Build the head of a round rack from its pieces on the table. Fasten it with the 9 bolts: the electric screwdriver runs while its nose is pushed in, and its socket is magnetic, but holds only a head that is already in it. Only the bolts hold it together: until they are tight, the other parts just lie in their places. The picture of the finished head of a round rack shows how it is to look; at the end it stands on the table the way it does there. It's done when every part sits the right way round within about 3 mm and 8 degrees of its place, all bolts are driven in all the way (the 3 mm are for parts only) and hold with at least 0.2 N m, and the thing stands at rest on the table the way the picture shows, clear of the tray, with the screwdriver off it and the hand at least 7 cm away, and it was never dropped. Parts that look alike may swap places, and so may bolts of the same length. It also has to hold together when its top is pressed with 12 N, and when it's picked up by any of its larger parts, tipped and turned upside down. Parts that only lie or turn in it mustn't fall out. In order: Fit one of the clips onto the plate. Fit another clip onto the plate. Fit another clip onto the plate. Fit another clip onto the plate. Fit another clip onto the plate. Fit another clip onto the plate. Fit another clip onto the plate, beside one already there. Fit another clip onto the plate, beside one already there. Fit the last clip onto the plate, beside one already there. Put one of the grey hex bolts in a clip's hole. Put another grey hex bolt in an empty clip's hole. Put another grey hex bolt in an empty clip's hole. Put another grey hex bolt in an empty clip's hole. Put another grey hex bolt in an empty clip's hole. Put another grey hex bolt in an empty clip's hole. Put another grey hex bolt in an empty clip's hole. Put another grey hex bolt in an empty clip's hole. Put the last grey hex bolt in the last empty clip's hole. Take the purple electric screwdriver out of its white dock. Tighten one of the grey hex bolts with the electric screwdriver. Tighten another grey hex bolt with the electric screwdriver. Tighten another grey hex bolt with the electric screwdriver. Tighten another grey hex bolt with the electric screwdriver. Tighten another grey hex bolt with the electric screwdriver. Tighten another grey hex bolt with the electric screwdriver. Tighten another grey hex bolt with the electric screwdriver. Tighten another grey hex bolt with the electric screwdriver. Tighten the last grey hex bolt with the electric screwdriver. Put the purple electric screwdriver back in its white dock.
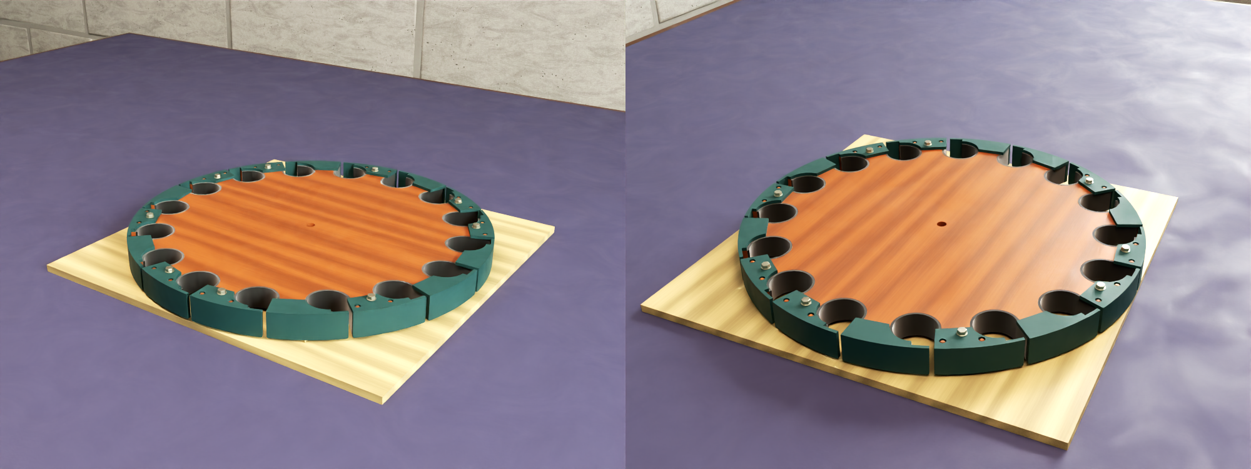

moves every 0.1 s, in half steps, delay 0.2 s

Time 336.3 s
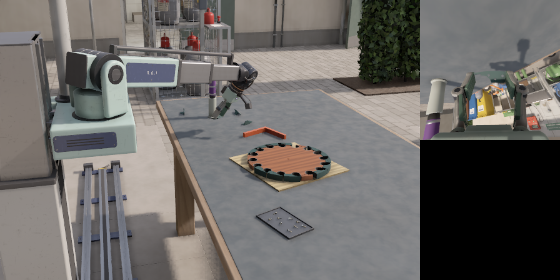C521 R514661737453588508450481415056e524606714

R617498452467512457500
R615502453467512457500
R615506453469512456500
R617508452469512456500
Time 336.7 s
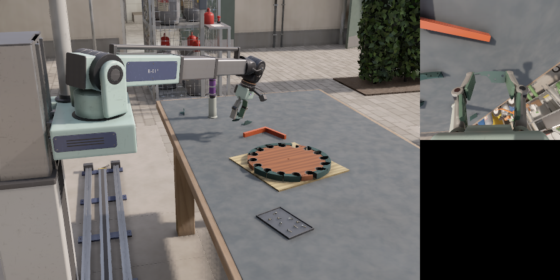C521 R534660729475597493440479423056e531602715

R619508451471512455500
R618510453471512452500
R617512459471512452500
R619520464472512449500
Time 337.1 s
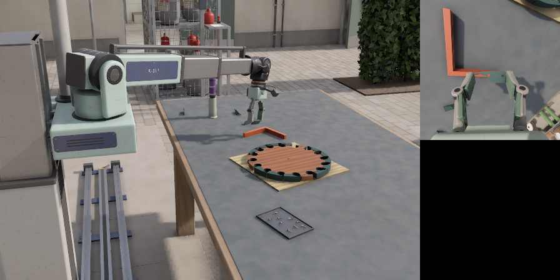C521 R553661721498597477429483431056e536602716

R621528468471512447500
R609542474476510452500
R588556486480508459500
R555562497487506473500
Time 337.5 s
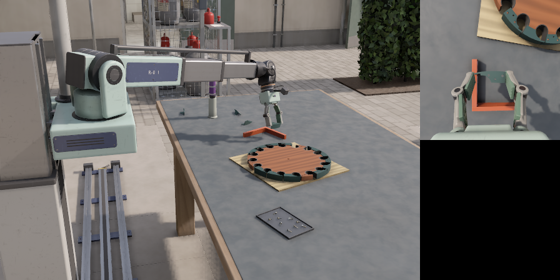C521 R572665715523590462421494439056e542610719

R524558507
R505542509
R497524506
hold
